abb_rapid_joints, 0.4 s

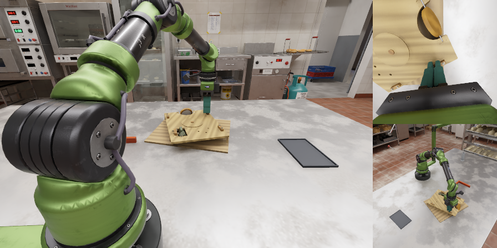R joints 14 54 -20 62 -5 78 45, 509 -227 58, 0 -1 -100, 98 -18 0, 6. Camera -174 -122 314, 90 -2 -43, -3 -100 -1
MoveAbsJ [13.6,54.4,-20.3,61.9,-4.7,78.5,45.2], vmax, fine, tool0;
g_MoveTo 6.1;

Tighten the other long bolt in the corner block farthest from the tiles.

MoveAbsJ [13.4,54.6,-21.0,61.7,-3.6,78.5,48.6], vmax, fine, tool0;
g_MoveTo 11.0;
